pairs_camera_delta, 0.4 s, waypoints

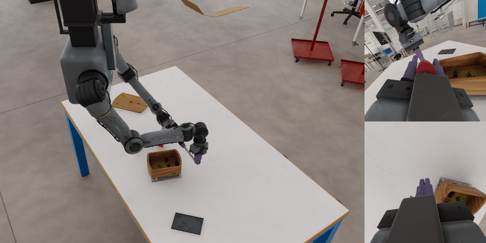R 84 220 1918, -6 84 54, -76 31 -56, 2. L -32 89 1991, 42 51 -76, -77 64 1, 39. Base. Camera 2277, 3 -77 -64

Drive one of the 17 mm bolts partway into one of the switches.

R: position x=+0 y=-1 z=+1 rotation rx=+0.1 ry=-0.1 rz=+0.0 grip=-2 | L: position x=+3 y=-1 z=+0 rotation rx=+0.0 ry=-0.3 rz=+0.3 grip=-39
